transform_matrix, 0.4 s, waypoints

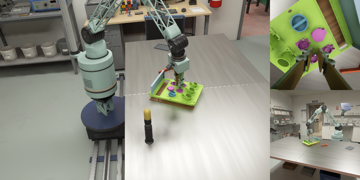R -50 -778 829, 25 7 -97, 54 82 20, 19. Base. Camera -1257 -1310 1708, 66 49 -57, 55 -83 -9
matrix: -0.805 0.539 0.249 -0.050 0.570 0.819 0.069 -0.778 -0.167 0.197 -0.966 0.829; gripper: 0.019
base: 0.000 0.000 0.000

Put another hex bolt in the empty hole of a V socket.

matrix: -0.805 0.539 0.248 -0.050 0.569 0.819 0.068 -0.778 -0.167 0.196 -0.966 0.828; gripper: 0.010
